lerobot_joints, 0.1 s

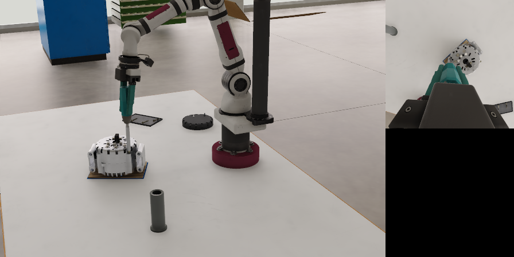R joints 3 11 105 -13 65 -42, 387 -7 1003, 16 5 -99, 32 -95 0, 31. Camera 748 1583 1561, -32 -87 -36, -93 36 -2
{"j1.pos": 3.2, "j2.pos": 10.8, "j3.pos": 105.3, "j4.pos": -13.4, "j5.pos": 64.7, "j6.pos": -41.8, "grip.pos": 39}

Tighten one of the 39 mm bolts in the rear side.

{"j1.pos": 3.4, "j2.pos": 11.1, "j3.pos": 105.6, "j4.pos": -13.1, "j5.pos": 64.0, "j6.pos": -41.8, "grip.pos": 0}
